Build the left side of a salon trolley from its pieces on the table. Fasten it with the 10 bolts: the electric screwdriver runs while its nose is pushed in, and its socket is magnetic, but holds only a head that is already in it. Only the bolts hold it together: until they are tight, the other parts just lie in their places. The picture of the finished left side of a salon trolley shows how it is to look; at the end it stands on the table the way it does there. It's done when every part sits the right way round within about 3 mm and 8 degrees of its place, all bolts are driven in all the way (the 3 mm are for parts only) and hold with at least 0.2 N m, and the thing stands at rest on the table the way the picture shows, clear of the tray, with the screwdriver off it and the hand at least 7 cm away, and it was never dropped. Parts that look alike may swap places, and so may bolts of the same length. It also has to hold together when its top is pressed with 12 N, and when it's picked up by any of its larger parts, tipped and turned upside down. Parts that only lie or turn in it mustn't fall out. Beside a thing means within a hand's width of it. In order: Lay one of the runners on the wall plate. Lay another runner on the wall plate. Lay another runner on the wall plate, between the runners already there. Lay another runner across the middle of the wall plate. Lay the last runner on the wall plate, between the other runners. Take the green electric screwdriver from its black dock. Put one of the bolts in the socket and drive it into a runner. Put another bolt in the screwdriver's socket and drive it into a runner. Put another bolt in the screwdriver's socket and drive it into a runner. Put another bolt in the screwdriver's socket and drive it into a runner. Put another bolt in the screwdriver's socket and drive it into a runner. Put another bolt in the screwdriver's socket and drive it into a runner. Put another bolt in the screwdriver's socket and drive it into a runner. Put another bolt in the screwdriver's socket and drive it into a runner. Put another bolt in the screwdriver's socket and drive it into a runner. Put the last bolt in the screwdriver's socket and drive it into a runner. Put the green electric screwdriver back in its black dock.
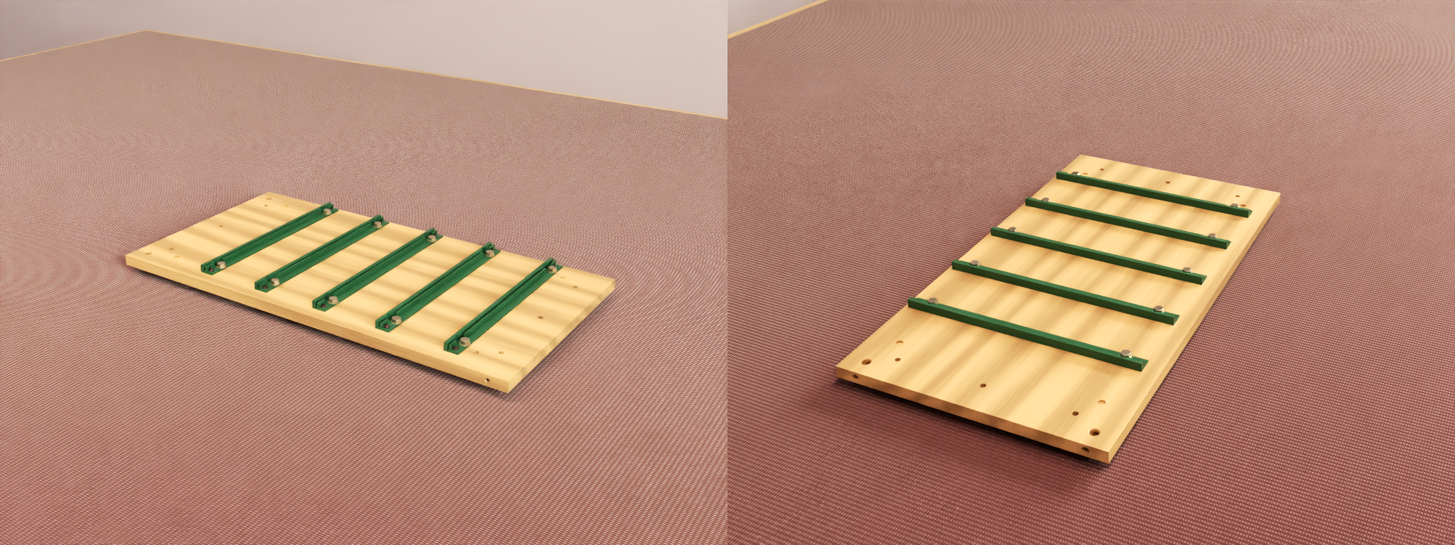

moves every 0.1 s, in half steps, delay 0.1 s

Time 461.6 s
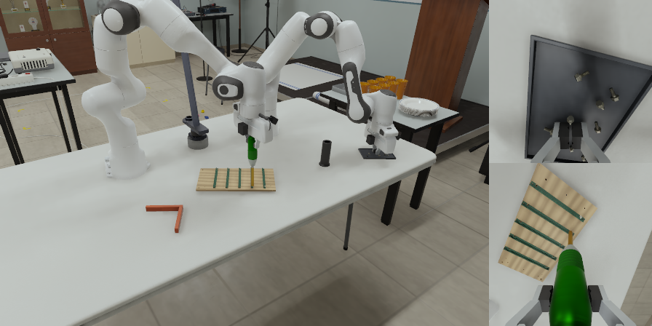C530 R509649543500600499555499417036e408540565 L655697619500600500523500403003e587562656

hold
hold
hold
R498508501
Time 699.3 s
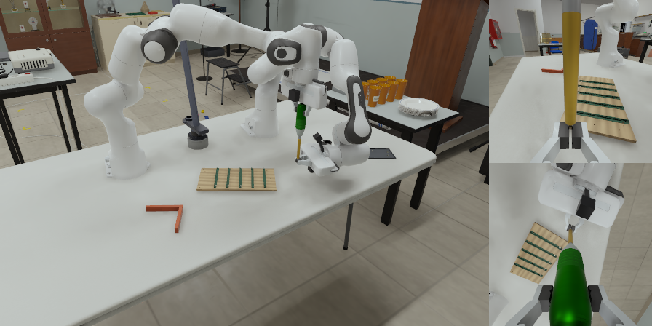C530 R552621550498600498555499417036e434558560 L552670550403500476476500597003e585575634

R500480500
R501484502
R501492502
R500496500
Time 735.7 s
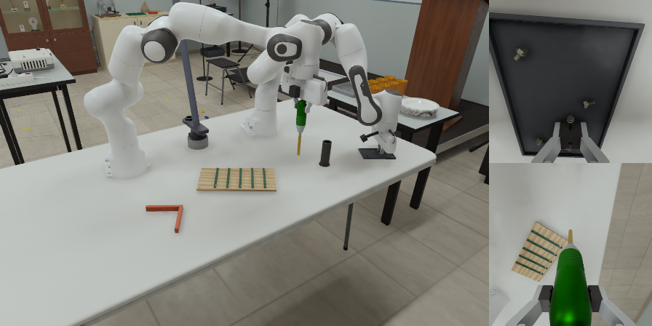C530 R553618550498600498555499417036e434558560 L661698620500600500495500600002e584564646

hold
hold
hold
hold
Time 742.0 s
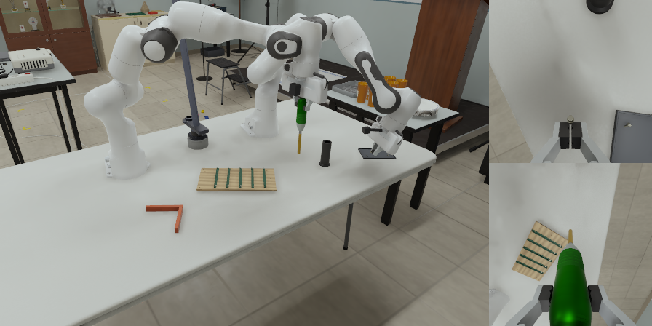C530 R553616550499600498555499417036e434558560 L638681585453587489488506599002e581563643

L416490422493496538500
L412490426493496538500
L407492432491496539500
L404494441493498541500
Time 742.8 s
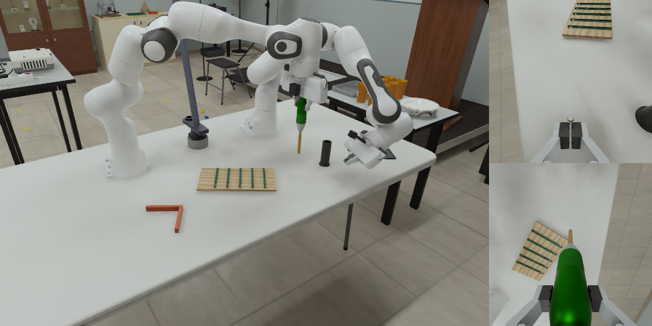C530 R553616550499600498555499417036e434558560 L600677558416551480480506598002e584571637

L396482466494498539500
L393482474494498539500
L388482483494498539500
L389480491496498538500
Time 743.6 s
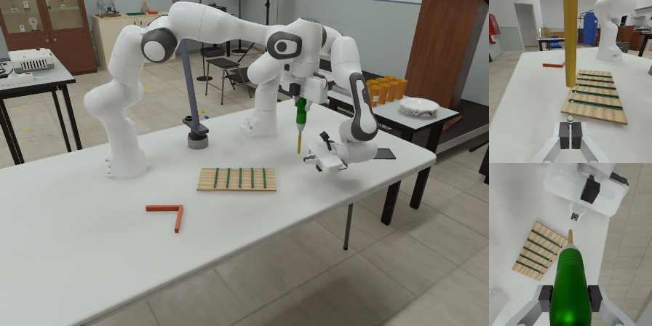C530 R553616550499600498555499417036e434558560 L560670551403505477477501597002e584574634

L468498491
hold
hold
hold
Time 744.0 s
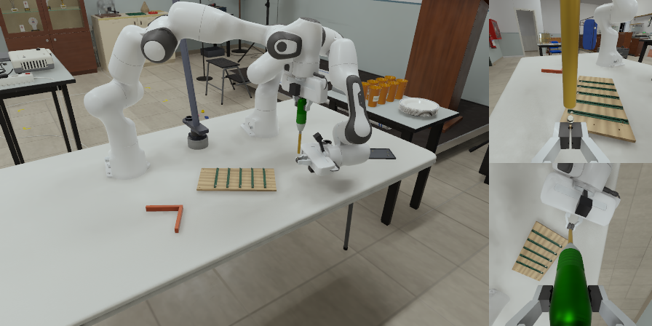C530 R553616550499600498555499417036e434558560 L552669550403500477477500597002e583575633

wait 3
L500500500498500501497
hold
hold
L500500500500500500505
hold
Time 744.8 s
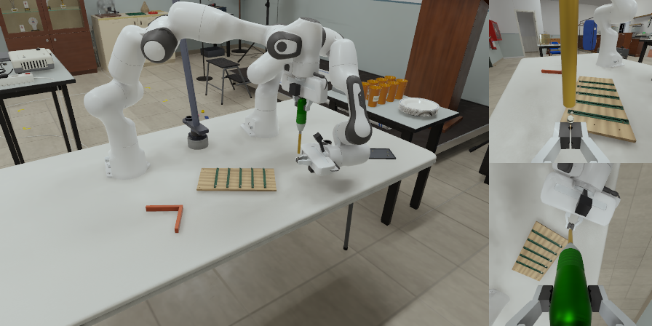C530 R553616550499600498555499417036e434558560 L552669550403500477477501597002e584575633

hold
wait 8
L500500500500500500508
hold
hold
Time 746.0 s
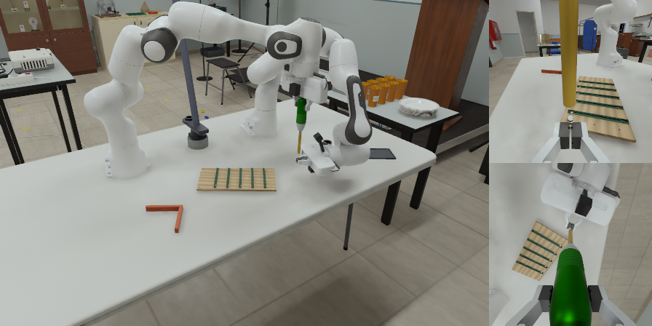C530 R553616550499600498555499417036e434558560 L552670550403500477477500597002e584575633

hold
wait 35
R500500500
R500506500
R501514502
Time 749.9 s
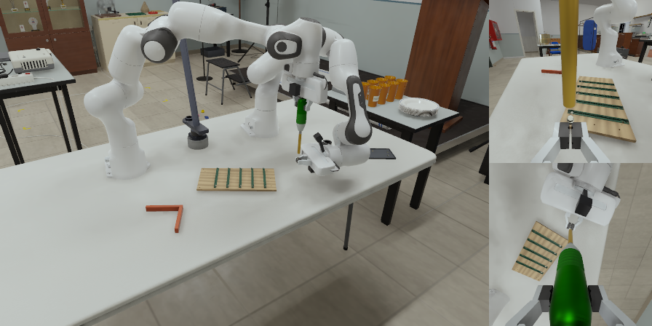C530 R553616550499600498555499417036e434558560 L552670550403500477477500597002e584575633

R501516502
R500514500
R500508500 L500498500
R500508500
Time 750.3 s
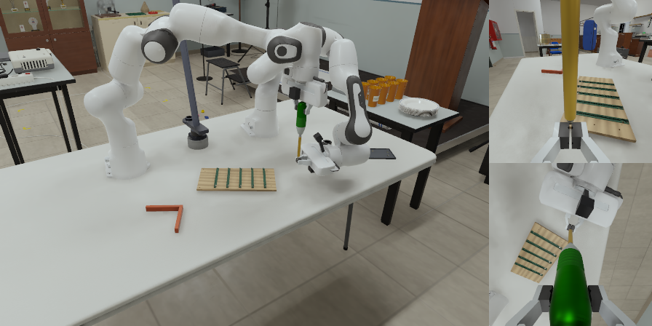C530 R553620550499600498555499417036e434558560 L552670550403500477477500597002e584575633

R498506501
R498512501
R498518501 L499498498500500500508
R500524500
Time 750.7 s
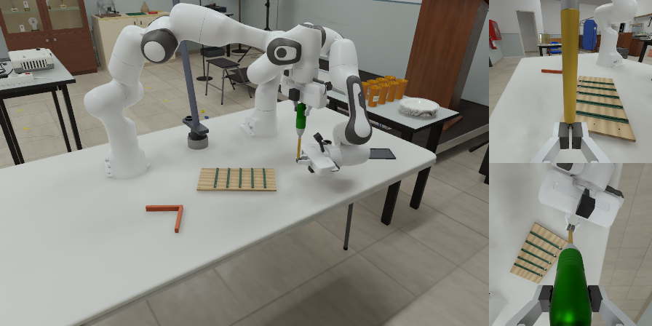C530 R553621550499600498555499417036e434558560 L552670550403500477477500597003e584575633

R500518500 L499496498
hold
R500500500
R500490500
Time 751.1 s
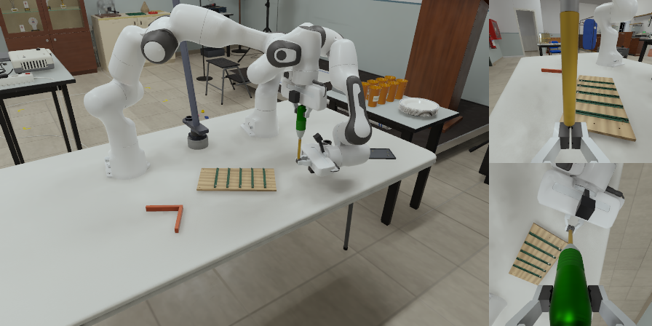C530 R553622550499600498555499417036e434558559 L552670550403500477477500597002e584575633

R497490500
R496494501
hold
R497500500
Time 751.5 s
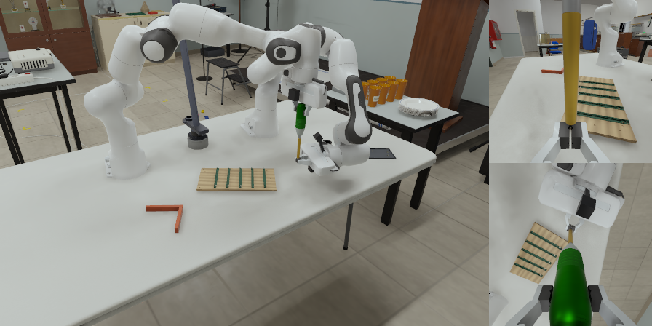C530 R552621550499600498555499417036e434558560 L552669549403500477477500597002e583575633

R499506498
R499512498
R499516498
R497520500
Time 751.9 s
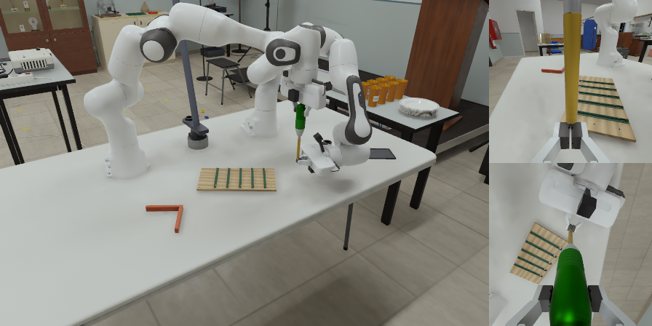C530 R552622550499600498555499417036e434557560 L552670550403500477477500597002e584575633

hold
hold
R500500500 L500496500500500500508
R500494500 L500496500
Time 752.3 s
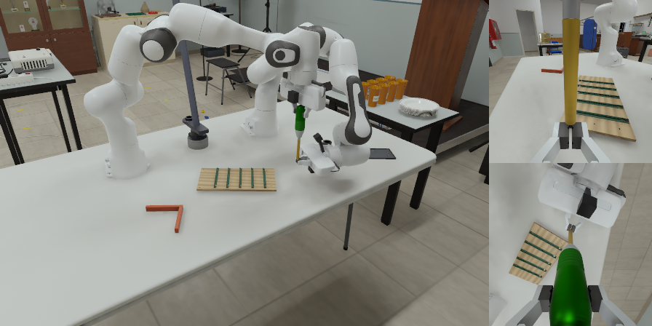C530 R552623550499600498555499417036e434557559 L552670550403500477477500597003e584575633

R502494499
hold
R500500500
hold
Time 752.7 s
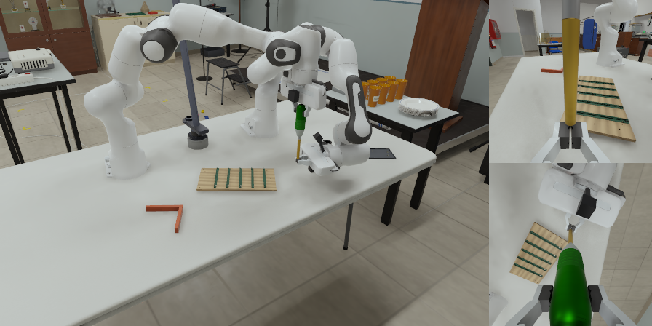C530 R552621550499600498555499417036e434558560 L552670550403500477477500597002e583575633

hold
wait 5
Re501498507
hold
hold
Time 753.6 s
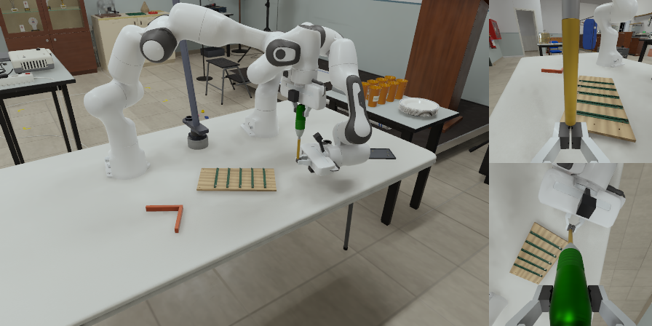C530 R552621550499600498555499417036e434557560 L552670550403500477477500597002e583575633

hold
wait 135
L500500500500500500515
L500500500500500500506
hold
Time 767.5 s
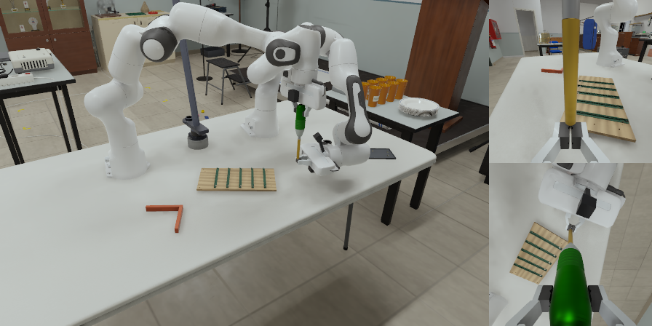C530 R552621550499600498555499417036e434557560 L552670550403500477477500597002e583575633

hold
hold
R500498500
hold
R492488507 L518504506502500499500
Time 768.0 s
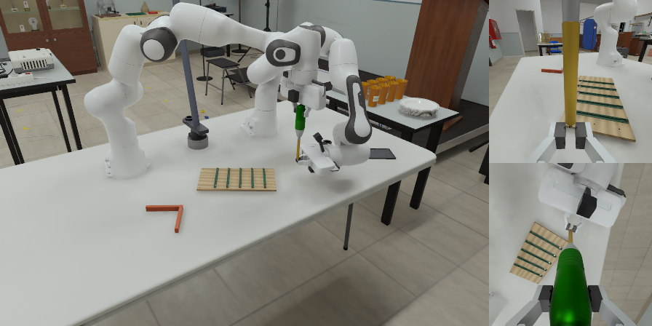C530 R552622550499600498555499417036e434557560 L552670550403500477477500597010e583575633

R482478516 L540510513503500495500
R457486532 L573516514508498485500
R437516549 L592514508514498477504
R423544558 L607510508519498470500
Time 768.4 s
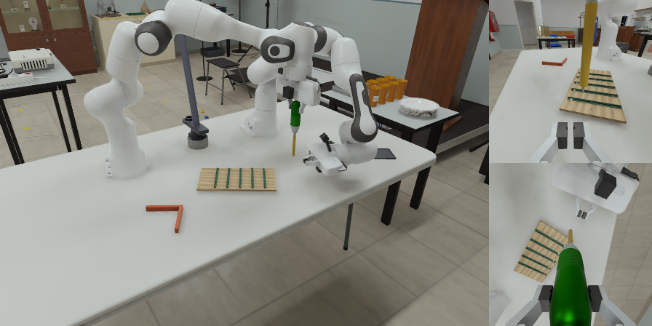C530 R546620554499600498555499417036e430553562 L562672552403508477476498597006e584575634

R420554561 L610510514519498467500
R423554558 L608512521518498466500
R429552559 L607512526518498466500
R441552551 L607514532518496466500
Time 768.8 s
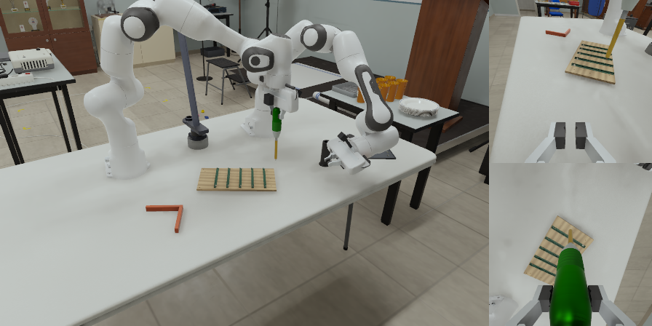C530 R530632567499600498555499417036e418544568 L585674555408533478473491596010e584572635

R453550541 L604514537518494466500
R471546525501498502500 L602512539518494466500
R488538513 L602508541518494466500
R497524503 L599510547518494466500
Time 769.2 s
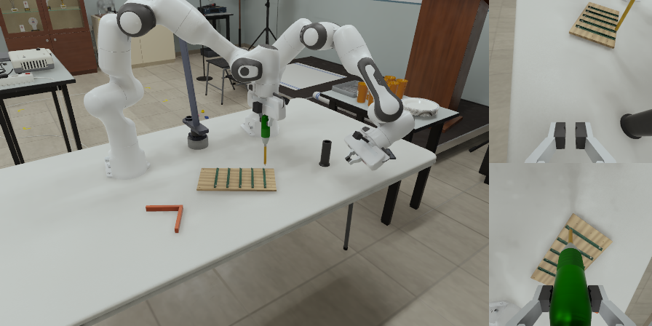C530 R522642575499600498556499417036e414542571 L607676562420557480467485593010e583570637

R500508500 L597510551517494464500
L595510558517494464500
L593510565517492464500
L590510570515492463500
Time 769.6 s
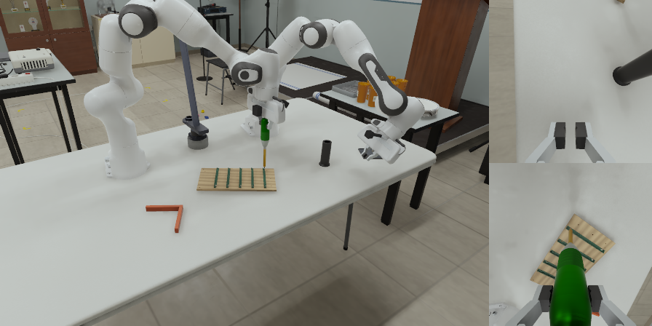C530 R522645575499600499556500417036e415542570 L628678573437576485458483589010e582568639

L587508570514492464500
L580510571514492464500
L574514573514490464500
L570514575514490464500
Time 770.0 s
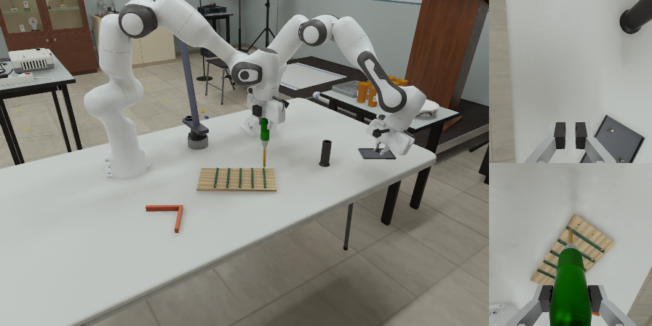C530 R522645575499600499556500417036e415542570 L645680588459591490449487585010e581564641

L572518580514490464500
L569520583513490463500
L563524585511490464500
L554532572509492468500
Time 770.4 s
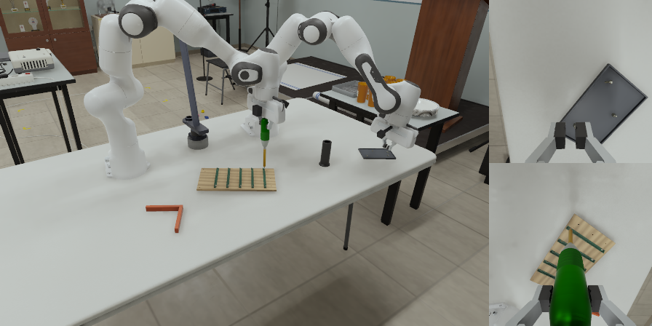C530 R522645575499600499556500417036e415542570 L660683605484599495440494580010e580562642

L544542554509492474500
L528548529507496483500
L515546511
L504532502500500497500
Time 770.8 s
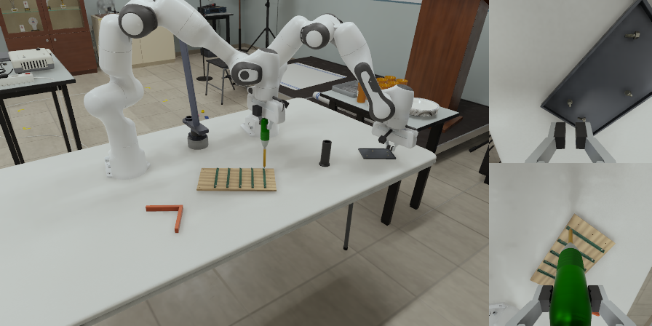C530 R522645575499600499556500417036e415542570 L669690614499600500436499577010e582565641

hold
hold
hold
hold
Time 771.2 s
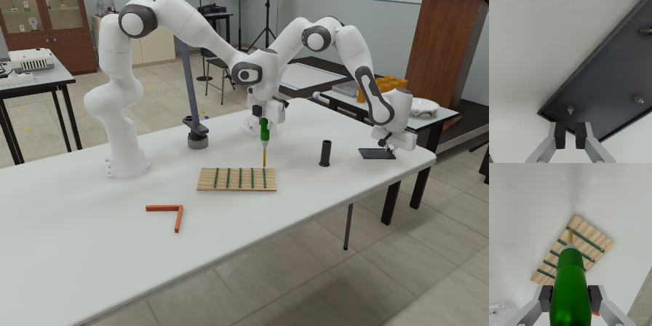C530 R522645575499600499556500417036e415542570 L669694614500600500436500577010e584568640

hold
hold
hold
hold
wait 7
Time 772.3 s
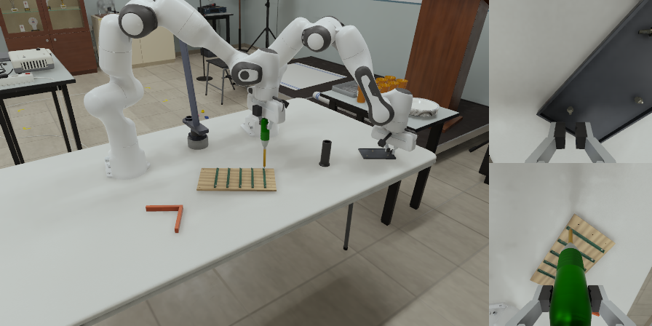C530 R522645575499600499556500417036e415542570 L669694614500600500436500577010e584568640

hold
hold
hold
hold
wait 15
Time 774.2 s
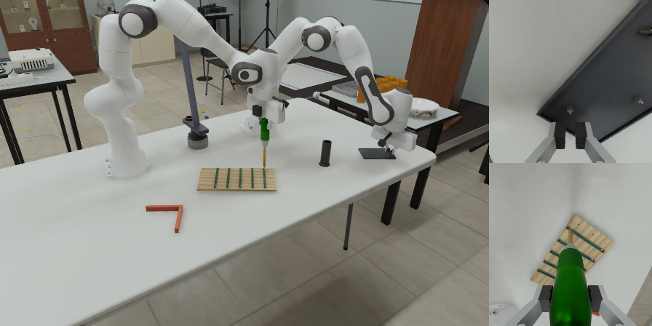C530 R522645575499600499556500417036e415542570 L669694614500600500436500577010e584568640

hold
hold
hold
hold
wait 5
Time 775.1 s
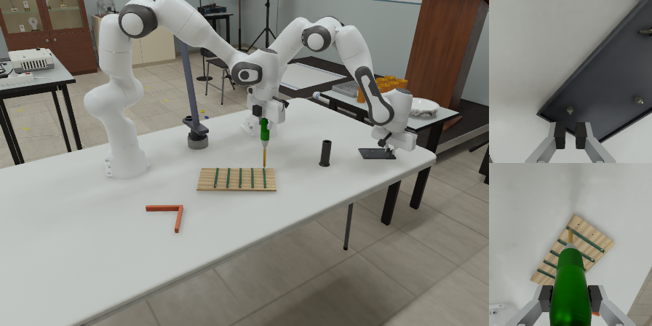C530 R522645575499600499556500417036e415542570 L669694614500600500436500577010e584568640

hold
hold
hold
hold
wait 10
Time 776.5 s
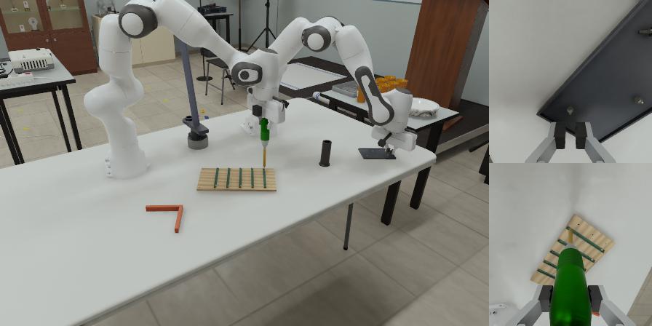C530 R522645575499600499556500417036e415542570 L669694614500600500436500577010e584568640

hold
hold
hold
hold
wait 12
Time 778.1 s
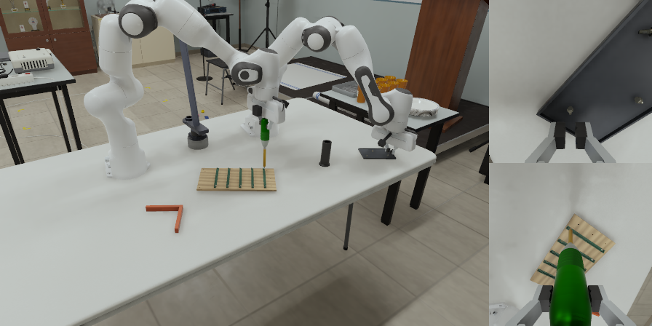C530 R522645575499600499556500417036e415542570 L669694614500600500436500577010e584568640

hold
hold
hold
hold
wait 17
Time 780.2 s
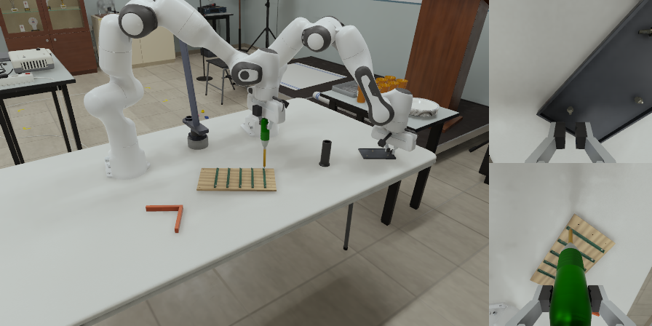C530 R522645575499600499556500417036e415542570 L669694614500600500436500577010e584568640

hold
hold
hold
hold
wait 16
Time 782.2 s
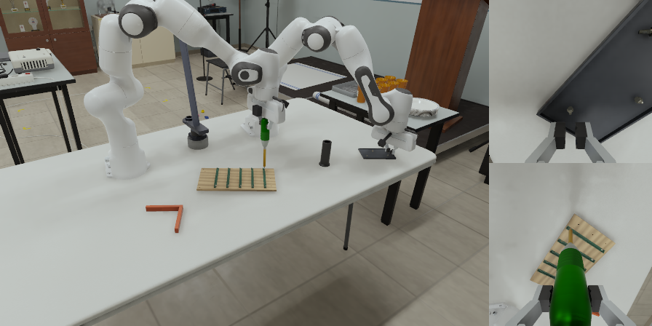C530 R522645575499600499556500417036e415542570 L669694614500600500436500577010e584568640

hold
hold
hold
hold
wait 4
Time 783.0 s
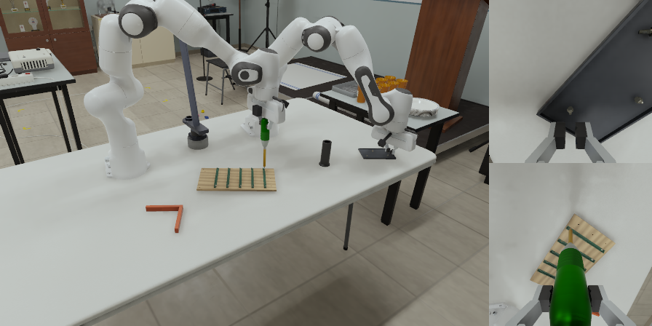C530 R522645575499600499556500417036e415542570 L669694614500600500436500577010e584568640

hold
hold
hold
hold
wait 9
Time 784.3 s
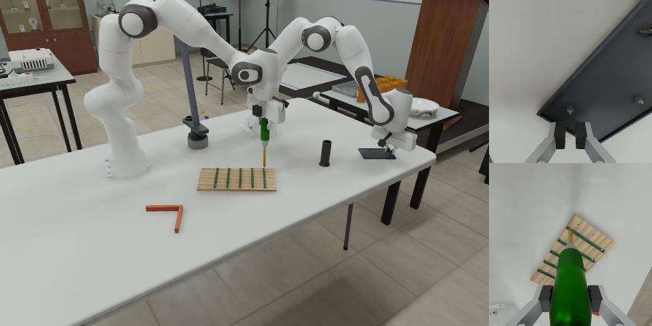C530 R522645575499600499556500417036e415542570 L669694614500600500436500577010e584568640

hold
hold
hold
hold
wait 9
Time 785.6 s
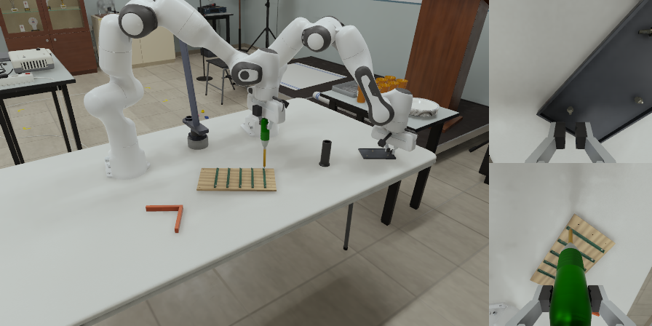C530 R522645575499600499556500417036e415542570 L669694614500600500436500577010e584568640

hold
hold
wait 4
R500502500 L497504497
R500508500 L495512494501498502500
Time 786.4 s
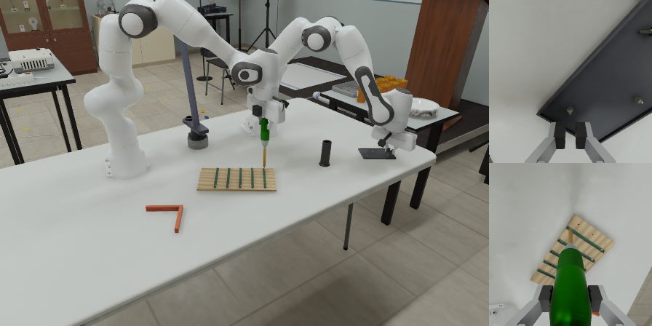C530 R522645575499600499556500417036e415542570 L669694614500600500436500577010e584568640

R500510500 L493512492
R500508500
R501506502 L500500500
R500506500 L500506500
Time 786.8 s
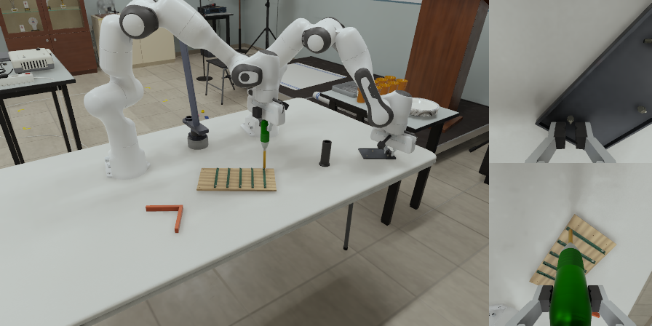C530 R522647575499600499556500417036e416543570 L668696613499600500435499576010e584569639

R500506500 L500510500
R502504499 L500508500500500500497
hold
R500500500
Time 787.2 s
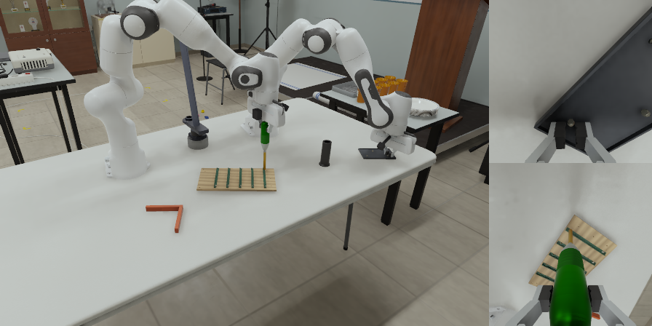C530 R522648575499600499556500417036e417543569 L668697613499600500435499576010e584570639

hold
hold
L497500500
L493500501
hold
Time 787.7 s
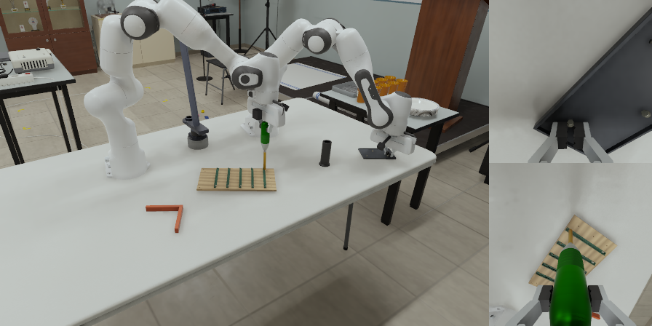C530 R522648575499600499556500417036e417543569 L668697613499600500435499576006e584570639

L497500500500500500504
hold
hold
hold
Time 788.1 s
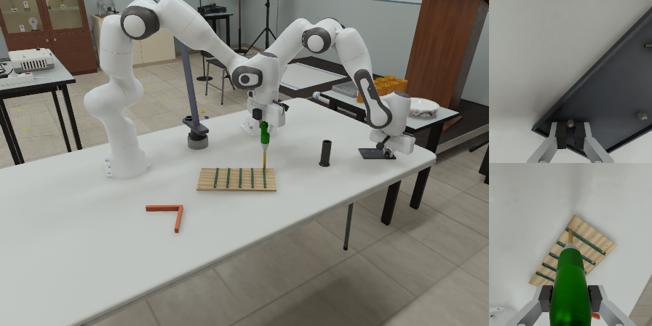C530 R522648575499600499556500417036e417543569 L667697613499600500435499576010e584569639

hold
L503500503
L507500508
L507500508
hold
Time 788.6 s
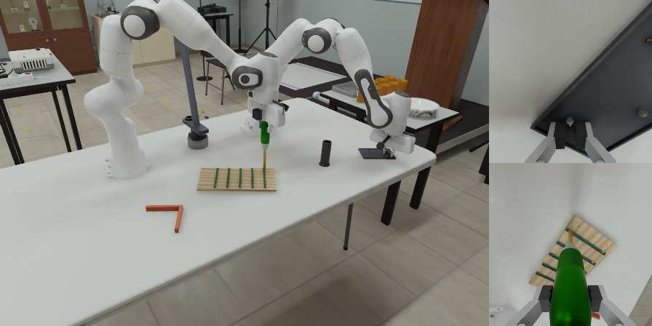C530 R522648575499600499556500417036e417543569 L668697614499600500435499576010e584569639

hold
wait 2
Le494504487
hold
hold
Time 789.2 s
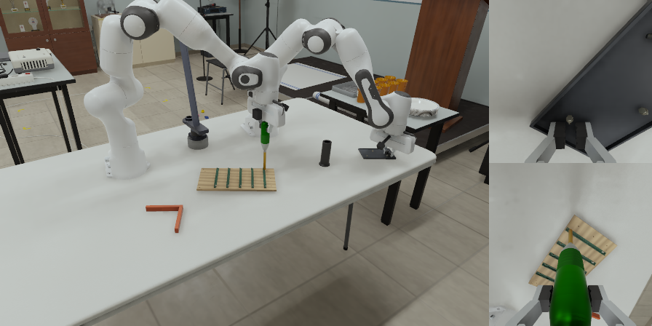C530 R522648575499600499556500417036e417543569 L668697614499600500435499576010e584570638

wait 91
R500502500
R498504501 L501500502
R498508501 L503500503
R498510501
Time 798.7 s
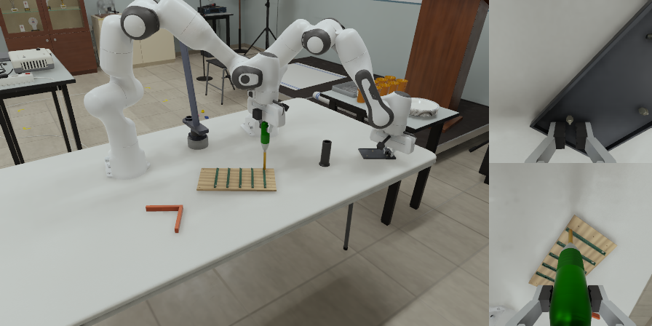C530 R522648575499600499556500417036e417543569 L668697614499600500435499576010e584570638

R497510500
hold
R497508500 L502500499500500500497
L502500499500500500508
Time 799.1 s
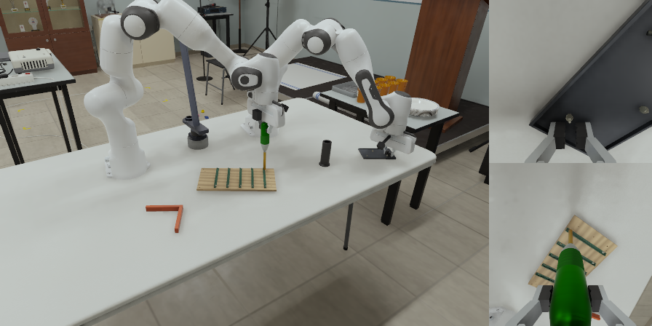C530 R522649575499600498556499417036e417543569 L668697614499600500435499576010e584570638

L500500500
R500508500 L498500501500500500497
L500500500500500500497
R497508500500500500500
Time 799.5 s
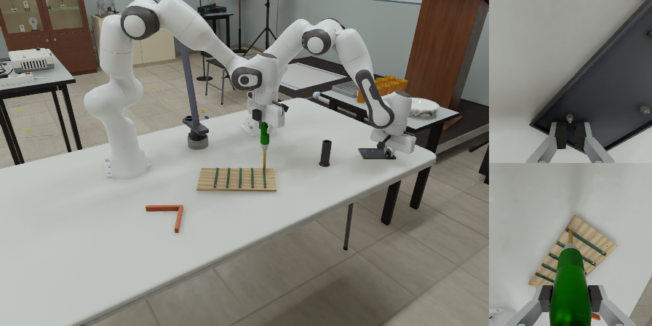C530 R522649575499600498556499417036e417543569 L668697614499600500435499576008e584570638

R497508500
hold
hold
hold
